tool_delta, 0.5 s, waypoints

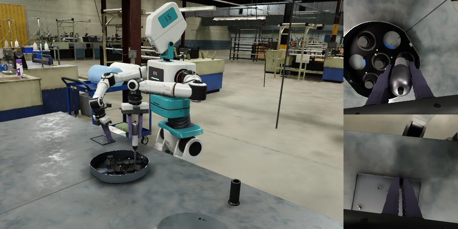R -382 630 1676, 24 94 24, 70 0 -71, 7. L -171 479 1317, -1 100 -1, 95 1 32, 36. Base. Camera 1409, 1 27 96, 100 -3 0

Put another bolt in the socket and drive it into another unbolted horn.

R499500502500500500501 L501496501500500500465 B500500500
